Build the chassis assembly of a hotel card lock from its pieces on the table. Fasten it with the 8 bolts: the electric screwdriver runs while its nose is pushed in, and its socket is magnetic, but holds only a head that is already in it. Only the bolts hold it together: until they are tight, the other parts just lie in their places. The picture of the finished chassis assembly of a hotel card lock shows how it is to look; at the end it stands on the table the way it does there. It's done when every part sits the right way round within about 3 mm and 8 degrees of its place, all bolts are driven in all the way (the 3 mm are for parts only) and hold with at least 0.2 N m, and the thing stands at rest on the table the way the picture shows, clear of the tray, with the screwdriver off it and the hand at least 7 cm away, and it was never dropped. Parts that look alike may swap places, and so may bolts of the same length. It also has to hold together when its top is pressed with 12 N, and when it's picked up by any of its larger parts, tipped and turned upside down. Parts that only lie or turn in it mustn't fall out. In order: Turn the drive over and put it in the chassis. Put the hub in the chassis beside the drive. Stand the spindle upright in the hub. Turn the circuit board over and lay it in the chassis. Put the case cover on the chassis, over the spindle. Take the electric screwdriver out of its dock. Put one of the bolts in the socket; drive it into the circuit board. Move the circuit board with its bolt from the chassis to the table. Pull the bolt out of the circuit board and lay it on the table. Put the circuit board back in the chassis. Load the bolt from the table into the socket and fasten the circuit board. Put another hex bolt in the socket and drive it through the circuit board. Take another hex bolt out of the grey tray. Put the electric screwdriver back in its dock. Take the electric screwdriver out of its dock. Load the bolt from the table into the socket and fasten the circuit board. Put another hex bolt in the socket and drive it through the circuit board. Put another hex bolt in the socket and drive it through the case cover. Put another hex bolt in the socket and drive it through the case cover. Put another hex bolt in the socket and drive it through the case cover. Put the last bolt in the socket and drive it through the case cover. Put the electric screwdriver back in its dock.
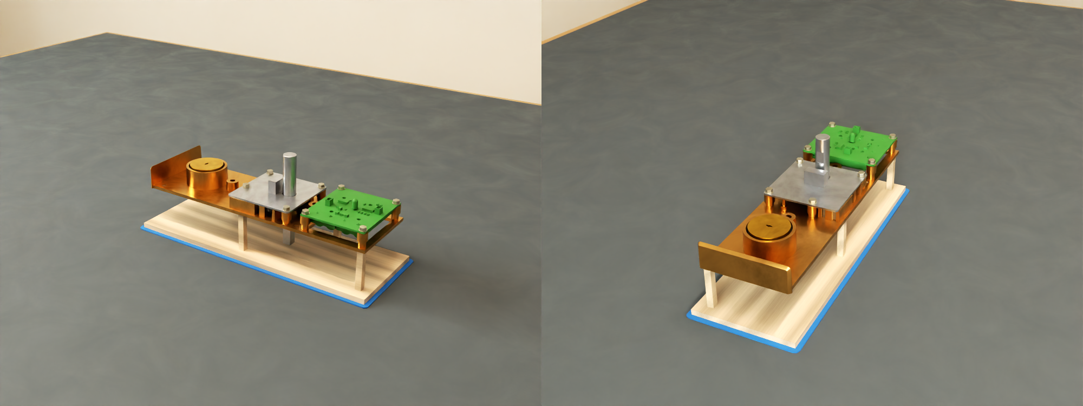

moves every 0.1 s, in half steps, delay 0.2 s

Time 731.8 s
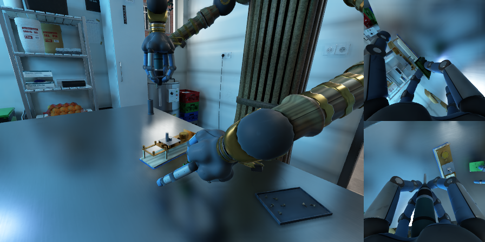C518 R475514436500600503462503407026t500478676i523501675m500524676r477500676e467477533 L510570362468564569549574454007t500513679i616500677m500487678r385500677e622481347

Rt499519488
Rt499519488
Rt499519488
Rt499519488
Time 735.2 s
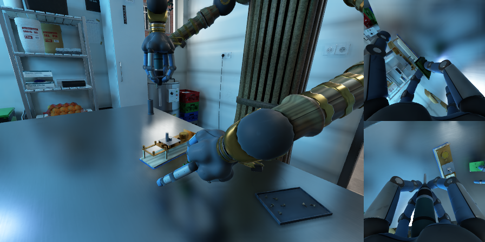C518 R475514436500600503462503407026t500478676i523501675m500524676r477500676e467477533 L510570362468564569549574454007t500513678i616500677m500487678r385500677e622481347

Rt499519488
Rt499519488
Rt499519488
Rt499519488
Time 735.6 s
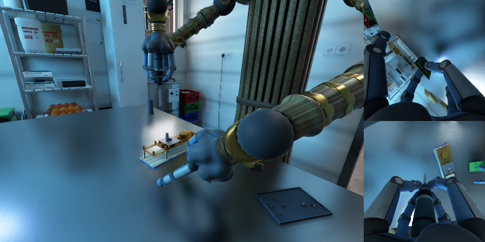C518 R475514436500600503462503407026t500478676i523501675m500524676r477500676e467477533 L510570362468564569549574454007t500513678i616500677m500487678r385500677e622481347

Rt499519488
Rt499519488
Rt499519488
Rt499519488
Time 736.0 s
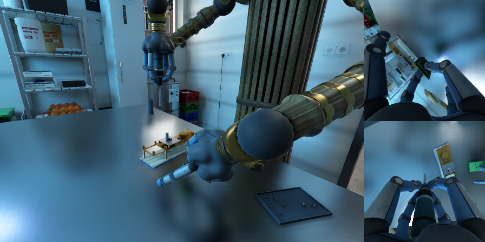C518 R475514436500600503462503407026t500478676i523501675m500524676r477500676e467477533 L510570362468564569549574454007t500513678i616500677m500487678r385500677e622481347

Rt499519488
Rt499519488
Rt499519488
Rt499519488
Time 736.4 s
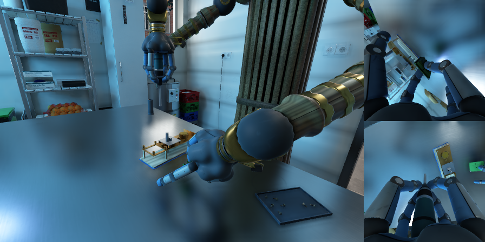C518 R475514436500600503462503407026t500478676i523501675m500524676r477500676e467477533 L510570362468564569549574454007t500513678i616500677m500487678r385500677e622481347

Rt499519488
Rt499519488
Rt499519488i468501477m500463473
Rt499519488
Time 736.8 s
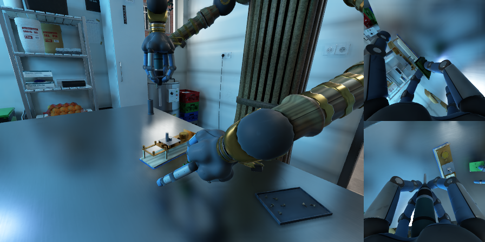C518 R475514436500600503462503407026t500478676i523501675m500524676r477500676e467477533 L510570362468564569549574454007t500513678i616500677m500487678r385500677e622481347

Rt499519488
Rt499519488
Rt499519488
Rt499519488
